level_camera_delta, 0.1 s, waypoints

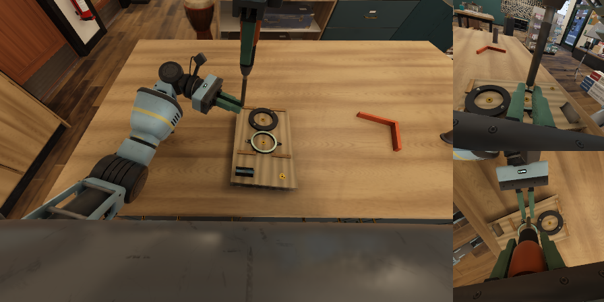R 45 176 344, -1 100 0, 27 1 96, 37. L 34 329 346, 91 17 -37, -38 0 -93, 13. Base. Camera 472, 0 86 51, 100 0 0

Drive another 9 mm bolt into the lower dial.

R500500500501500501464 L500499501499499500499 B500500500
